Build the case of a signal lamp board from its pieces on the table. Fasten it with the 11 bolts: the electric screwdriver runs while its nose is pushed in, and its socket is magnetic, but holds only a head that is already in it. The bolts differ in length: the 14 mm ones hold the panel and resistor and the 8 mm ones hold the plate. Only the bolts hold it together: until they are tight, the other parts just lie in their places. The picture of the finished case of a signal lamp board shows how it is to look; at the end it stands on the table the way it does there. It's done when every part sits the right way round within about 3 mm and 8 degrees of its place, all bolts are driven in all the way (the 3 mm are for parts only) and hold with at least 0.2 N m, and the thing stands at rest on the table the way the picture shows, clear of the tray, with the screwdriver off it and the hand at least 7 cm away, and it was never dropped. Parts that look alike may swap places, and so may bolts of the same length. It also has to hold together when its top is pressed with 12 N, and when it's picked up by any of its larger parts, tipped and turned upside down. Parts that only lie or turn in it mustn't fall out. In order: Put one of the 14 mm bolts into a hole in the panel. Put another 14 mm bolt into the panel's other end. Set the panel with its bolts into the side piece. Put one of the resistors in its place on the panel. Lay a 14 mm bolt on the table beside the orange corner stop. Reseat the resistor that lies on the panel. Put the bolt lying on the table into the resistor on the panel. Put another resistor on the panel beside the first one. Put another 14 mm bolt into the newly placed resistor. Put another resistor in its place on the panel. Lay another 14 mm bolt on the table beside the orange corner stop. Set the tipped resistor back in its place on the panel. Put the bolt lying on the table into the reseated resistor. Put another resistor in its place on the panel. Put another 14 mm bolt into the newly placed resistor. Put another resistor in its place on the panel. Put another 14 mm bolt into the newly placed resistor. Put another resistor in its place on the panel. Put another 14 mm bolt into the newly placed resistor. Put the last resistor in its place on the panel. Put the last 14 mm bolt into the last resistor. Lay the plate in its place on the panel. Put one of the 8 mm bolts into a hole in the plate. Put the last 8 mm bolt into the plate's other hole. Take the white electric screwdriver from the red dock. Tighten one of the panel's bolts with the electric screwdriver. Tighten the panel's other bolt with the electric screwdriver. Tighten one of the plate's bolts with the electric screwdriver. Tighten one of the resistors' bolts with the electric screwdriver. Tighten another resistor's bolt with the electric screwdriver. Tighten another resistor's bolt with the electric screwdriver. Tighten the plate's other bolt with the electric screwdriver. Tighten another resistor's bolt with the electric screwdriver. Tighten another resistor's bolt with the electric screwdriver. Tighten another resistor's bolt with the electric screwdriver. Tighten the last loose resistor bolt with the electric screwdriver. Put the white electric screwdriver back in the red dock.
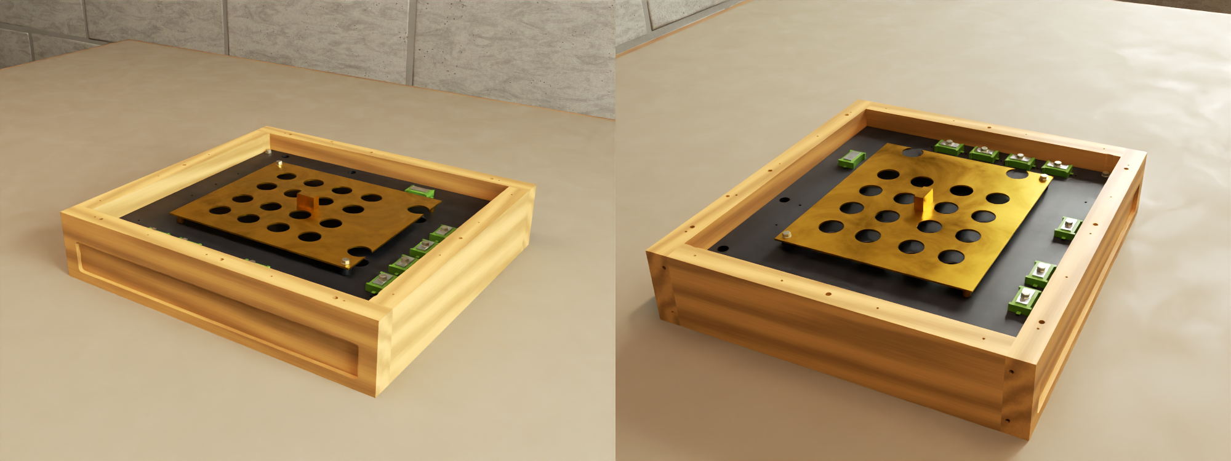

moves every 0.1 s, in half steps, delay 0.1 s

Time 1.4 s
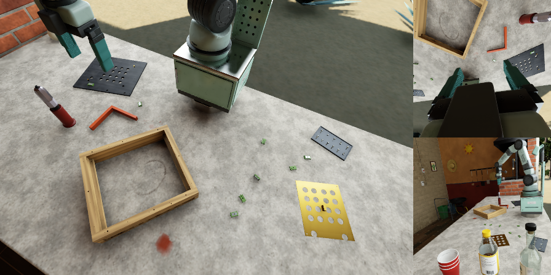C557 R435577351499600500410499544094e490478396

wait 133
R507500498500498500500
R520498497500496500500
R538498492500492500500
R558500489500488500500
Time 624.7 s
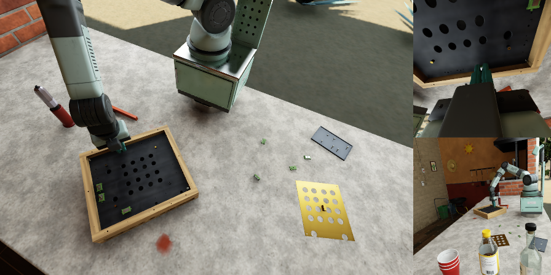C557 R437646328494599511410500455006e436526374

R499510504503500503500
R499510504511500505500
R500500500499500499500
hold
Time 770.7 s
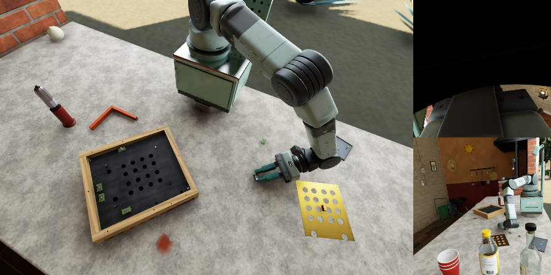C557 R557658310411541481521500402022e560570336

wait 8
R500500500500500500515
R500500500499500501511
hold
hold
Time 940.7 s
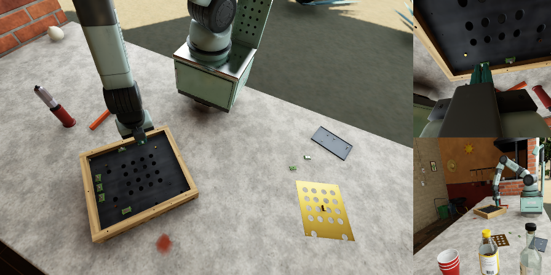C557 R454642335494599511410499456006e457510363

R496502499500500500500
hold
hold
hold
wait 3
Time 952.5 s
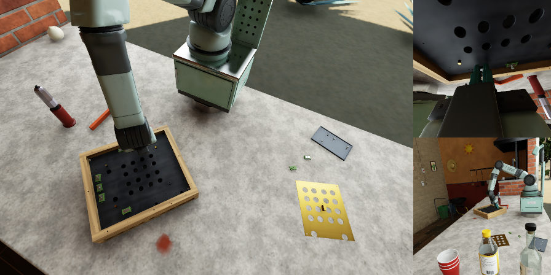C557 R452648335481590540410500456016e462522347

R501496499
R501486496
R506474494499500501500
R515460493
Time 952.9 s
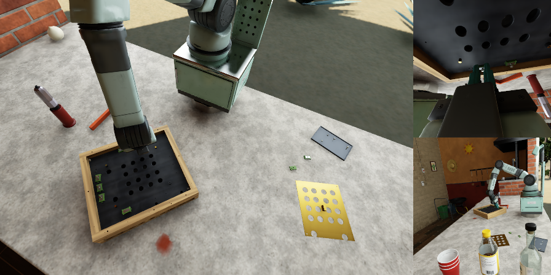C557 R453646334480590539410500456012e463522348

R535456492494500503505
R565464493489500506500
R589474494486502509500e561460498
R603482494483504509500
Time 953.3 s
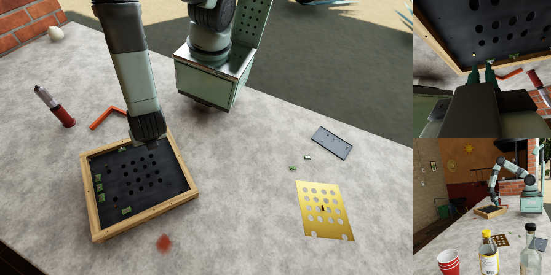C557 R463638333477591534410494456017e470513350

R605488495482504507503
R606492497480502506500
R607494495480502503503
R609496494480504500500
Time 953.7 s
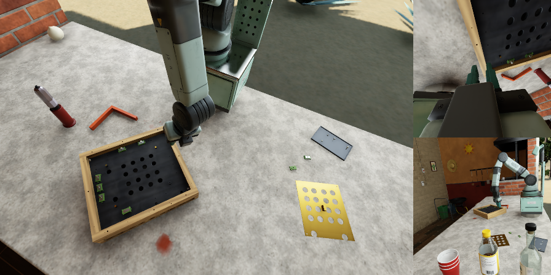C557 R487635332473594521410483460023e487506348

R607498492480506500503
R612500491479506499500
R610504490480504495503e575496500
R610506490481504493500
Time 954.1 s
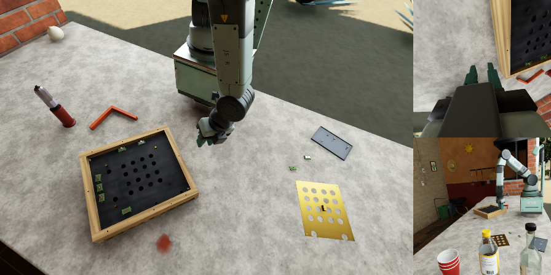C557 R511635330473596507409477466029e506502347

R610508490481506493503
R607508490481506490500
R607508490484504488500
R610512490487504487500
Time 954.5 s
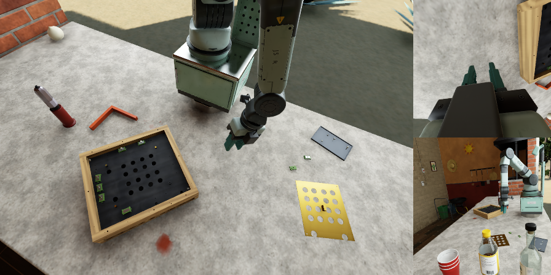C557 R535637328480598495406479473032e523503348

R610514490490506487500e558518500
R612516488488506486500
R606518488491504486505
R606520491494504486500e549530498
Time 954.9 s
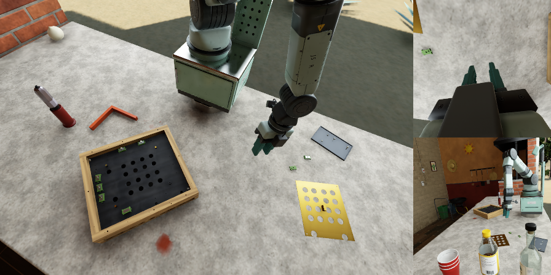C557 R559640325489599487403486478032e537506349

R607526492494504486500
R606532494494504486497
R595536494496504487500
R582542496497502489500
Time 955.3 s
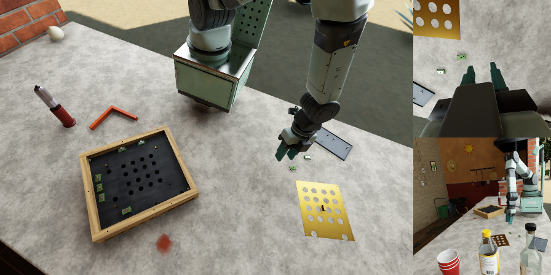C557 R582646324498599484402495482037e549514348

R559542496500502492500e535546492
R535534498
R516522498499500499500
R507512498
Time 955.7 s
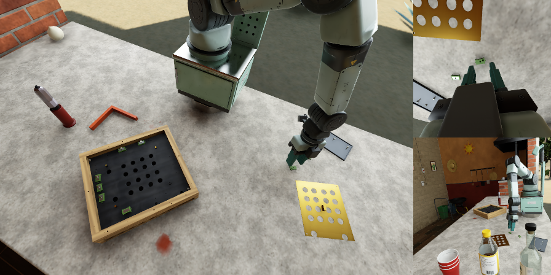C557 R594654323502599484401499483034e557524347

R503506500499500499500
hold
R500500500
hold
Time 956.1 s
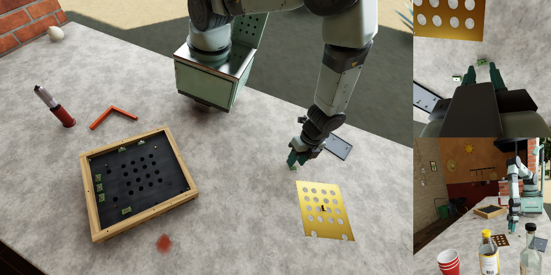C557 R594656323503598483401500483034e560525348

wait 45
R500504500
R500508500
R500510500
R499510499500498500500
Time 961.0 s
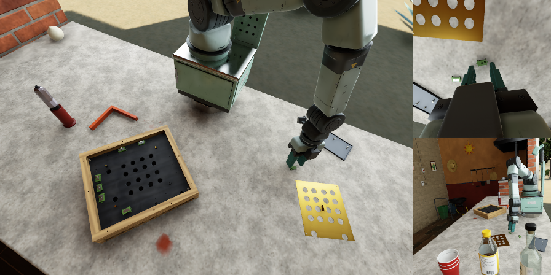C557 R594657323503598483401500483034e560525348

R499510499
R500508500
R500506500
R500506500
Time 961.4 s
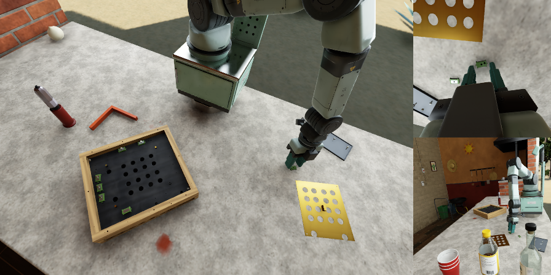C557 R594659323503598483402500482034e561527348

R500506500
R500504500
R500504500
R500506500e496506493
